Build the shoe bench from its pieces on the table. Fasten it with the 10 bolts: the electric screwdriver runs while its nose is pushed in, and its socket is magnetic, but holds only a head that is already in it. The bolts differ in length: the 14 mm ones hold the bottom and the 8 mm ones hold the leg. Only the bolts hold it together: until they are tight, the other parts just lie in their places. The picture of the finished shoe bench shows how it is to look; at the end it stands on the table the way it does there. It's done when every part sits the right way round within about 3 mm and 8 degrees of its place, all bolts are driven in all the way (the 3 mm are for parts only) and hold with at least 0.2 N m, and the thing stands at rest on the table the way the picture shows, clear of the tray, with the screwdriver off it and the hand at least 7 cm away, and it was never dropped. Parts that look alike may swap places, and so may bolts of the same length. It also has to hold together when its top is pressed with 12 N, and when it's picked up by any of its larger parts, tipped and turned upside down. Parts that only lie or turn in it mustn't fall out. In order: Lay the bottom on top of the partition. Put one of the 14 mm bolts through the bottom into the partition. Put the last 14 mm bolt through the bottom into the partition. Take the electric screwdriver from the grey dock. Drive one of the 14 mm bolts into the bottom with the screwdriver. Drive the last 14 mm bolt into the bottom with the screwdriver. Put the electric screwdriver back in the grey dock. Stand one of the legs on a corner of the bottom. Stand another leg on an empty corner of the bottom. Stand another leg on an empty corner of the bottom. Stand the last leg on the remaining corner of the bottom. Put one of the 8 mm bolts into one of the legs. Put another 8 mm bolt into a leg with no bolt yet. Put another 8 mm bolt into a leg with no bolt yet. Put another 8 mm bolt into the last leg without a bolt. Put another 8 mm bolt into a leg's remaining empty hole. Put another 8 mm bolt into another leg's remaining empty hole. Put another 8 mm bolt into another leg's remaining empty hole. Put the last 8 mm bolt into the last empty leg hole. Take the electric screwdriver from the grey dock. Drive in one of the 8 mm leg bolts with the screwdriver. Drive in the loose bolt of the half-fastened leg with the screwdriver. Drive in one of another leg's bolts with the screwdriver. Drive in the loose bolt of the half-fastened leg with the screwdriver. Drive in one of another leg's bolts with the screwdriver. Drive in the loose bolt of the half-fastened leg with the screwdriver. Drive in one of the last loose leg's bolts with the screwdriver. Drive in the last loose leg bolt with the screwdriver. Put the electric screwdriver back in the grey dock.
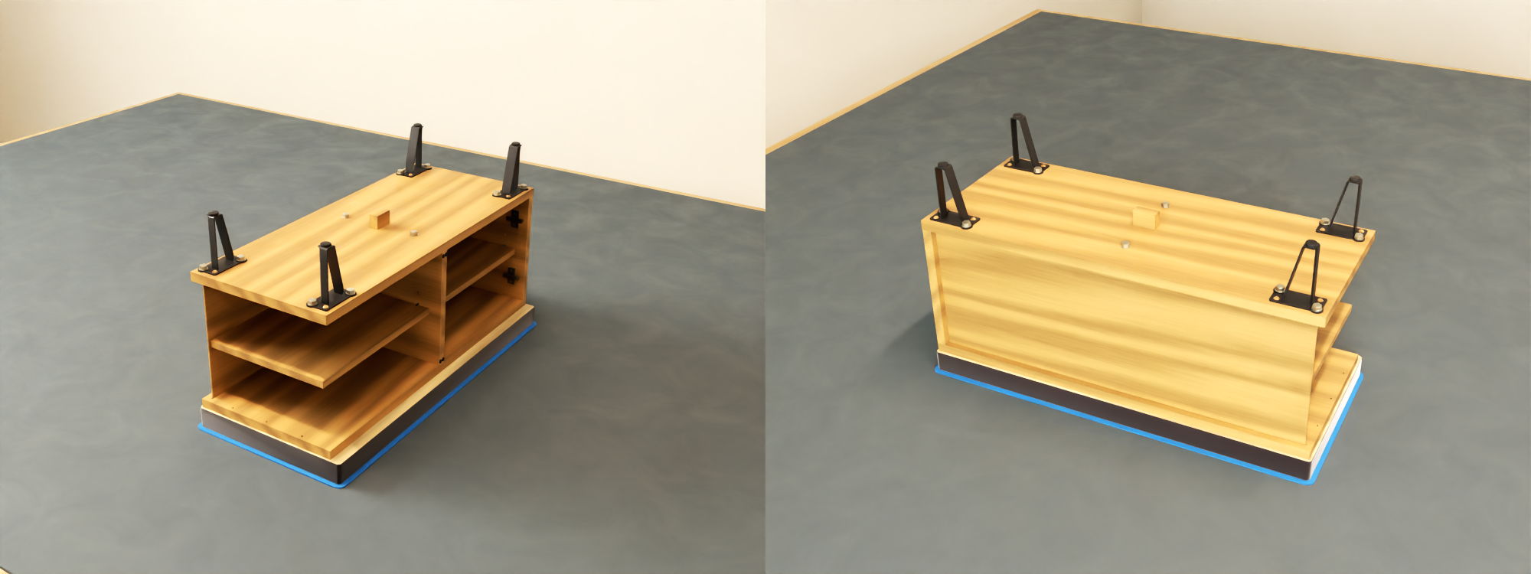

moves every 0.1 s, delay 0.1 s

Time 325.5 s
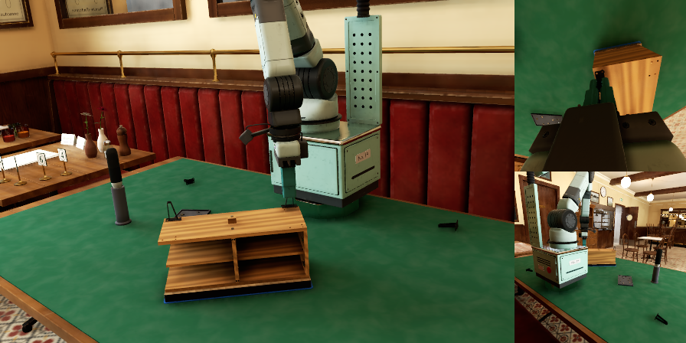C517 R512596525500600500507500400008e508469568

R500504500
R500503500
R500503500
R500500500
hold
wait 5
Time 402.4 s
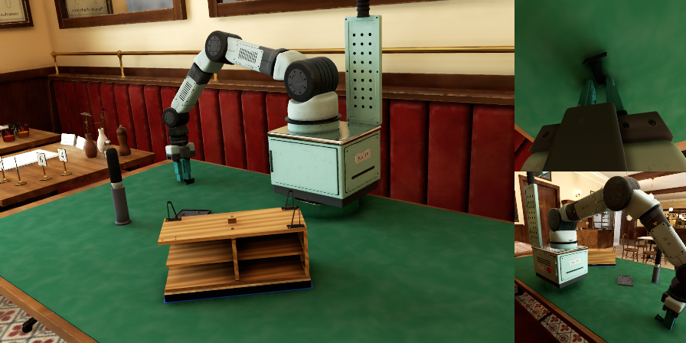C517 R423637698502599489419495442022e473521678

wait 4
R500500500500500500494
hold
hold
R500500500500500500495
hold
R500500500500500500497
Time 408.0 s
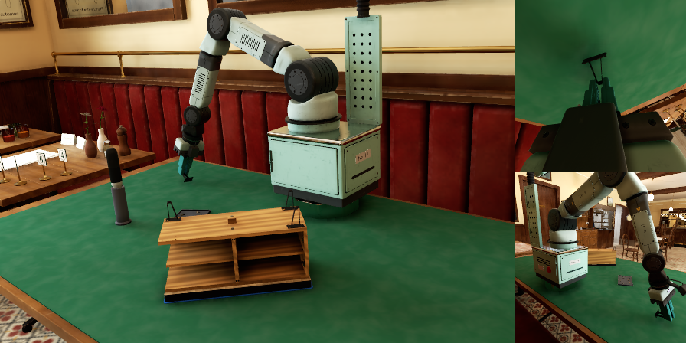C517 R423629696458589520421476444010e473501667

R500487500526507517500
R501489501527508515500
R502490501527509514500
R503492499528509512500e467539464
R505495498528509509500
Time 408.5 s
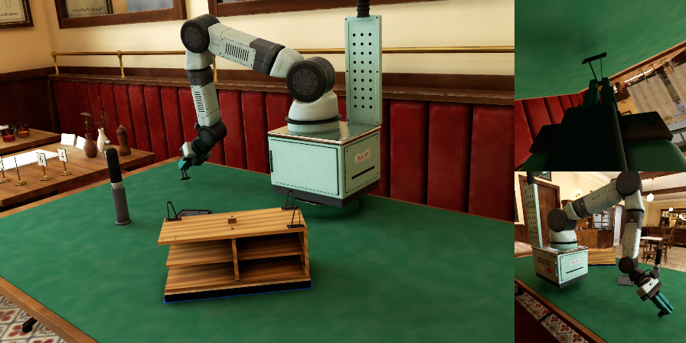C517 R424623696441554560421477443009e454513644

R506498497526509507500
R506501497522508505500e483543478
R505506497515506503500
R502510498508504502500
R500509499
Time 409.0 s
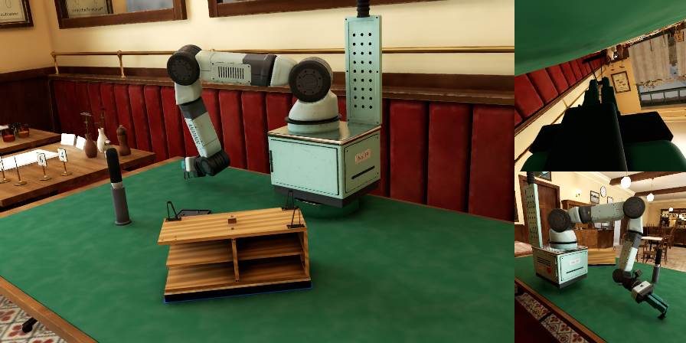C517 R427623695446521581416488447009e447532633

hold
hold
hold
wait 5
R500501500
R500502500
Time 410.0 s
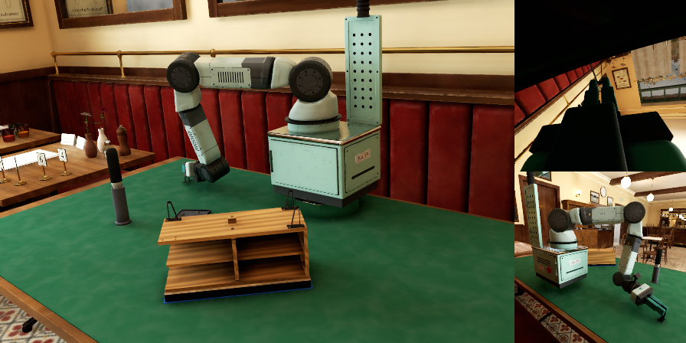C517 R427625695446520582416488448009e447533633

R500503500
R500503500
R500502501
R500500500
hold
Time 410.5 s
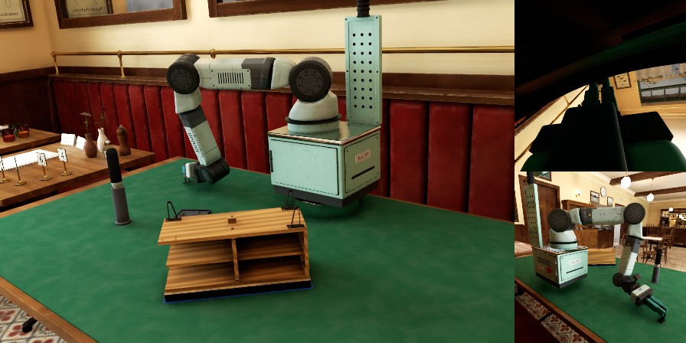C517 R427625695446520582416487448009e446534633

hold
hold
hold
hold
hold
hold
hold
hold
R500500500500500500522
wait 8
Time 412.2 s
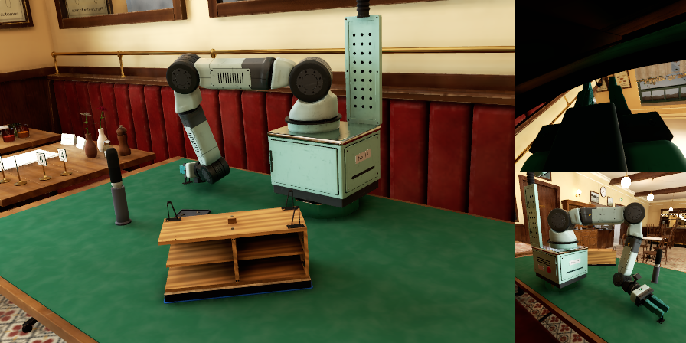C517 R427625695447520582416488448031e446534633

hold
hold
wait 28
R499497500499500500500
R499489500498499501500
R499484500493499503500
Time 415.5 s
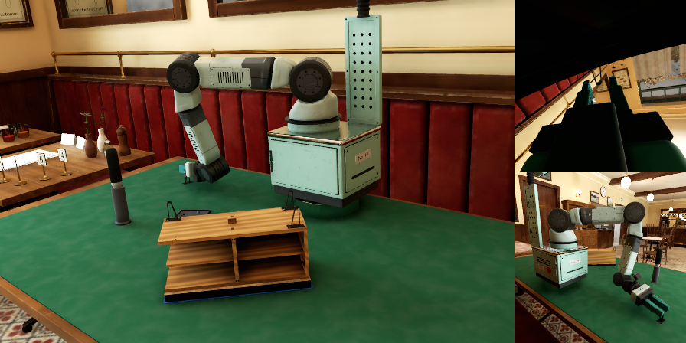C517 R426623695446521582416486448031e447532633

R500487499484499508500
R499491498476499511500e517460527
R499495498472500511500
R499498499470502511500
R499500499469504510500e530463534
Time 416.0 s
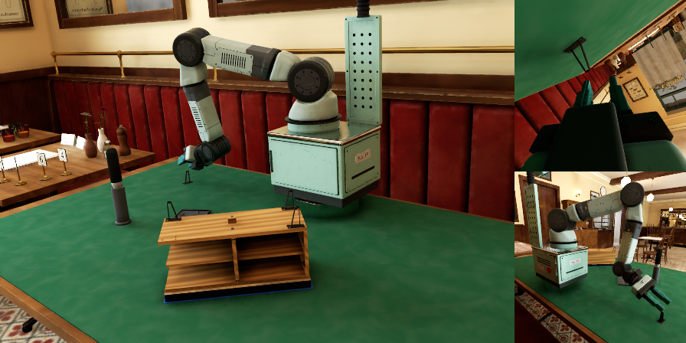C517 R426619694441544568421453461031e455512645

R499501498469506508500
R499501498469507506500
R500502498469509504500e536473530
R500502498469511502500
R500503498469512501500
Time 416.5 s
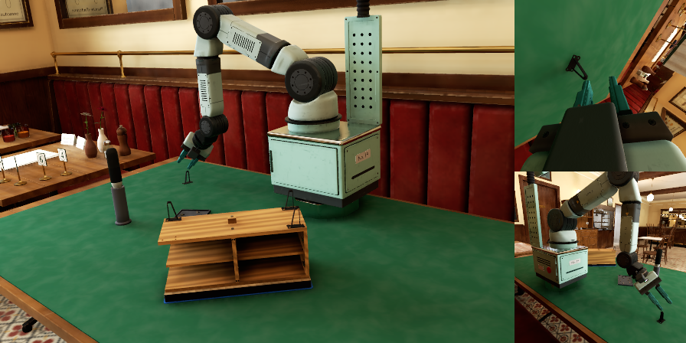C517 R426620693446572543422437506031e472497662

R500503497471513499500
R501503498472515496500
R501503497473517493500
R502504498474518491500
R501504498476519488500
